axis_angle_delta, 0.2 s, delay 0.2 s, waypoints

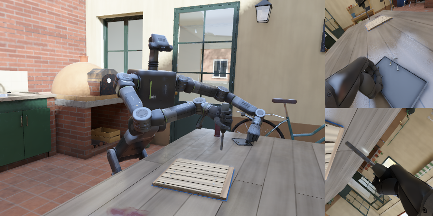R 642 -47 985, 75 -65 -11, 63 76 -18, 0, tips 35 63 103, 20 37 70, 6 35 70, -9 31 65, -21 29 64. L 424 480 760, -18 -18 -97, -49 87 -7, 0, tips 18 -39 106, 19 -52 108, 7 -44 65, -10 -41 58, -21 -40 53. Base. Camera 1284 -922 1198, -77 62 -14, 62 78 3

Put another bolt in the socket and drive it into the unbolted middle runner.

right position: -0.2 1.7 -0.7; rotation: 0.80 0.59 0.12 11.7; thumb: -0.1 0.2 -0.1; index: 0.2 0.9 -1.5; middle: 0.0 0.7 -1.3; ring: -0.1 1.3 -1.2; little: -0.1 1.2 -1.6
left position: 0.2 -1.1 2.2; rotation: 0.10 -0.51 0.85 0.8; gripper: 0.1; thumb: 0.2 -1.2 -0.7; index: 0.3 1.3 -0.9; middle: 0.0 -0.1 -0.2; ring: 0.0 0.0 -0.1; little: 0.0 -0.1 -0.2
base: 0.0 0.0 0.0
